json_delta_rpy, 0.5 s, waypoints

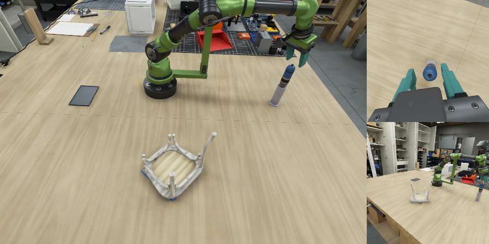R 80 577 240, -19 33 -93, 86 50 0, 52. Camera 835 110 656, -68 1 -73, -2 100 3

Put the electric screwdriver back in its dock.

{"arm": {"position": {"x": 0.8, "y": 0.4, "z": 8.1}, "rotation": {"roll": -0.1, "pitch": 0.0, "yaw": -0.1}}}
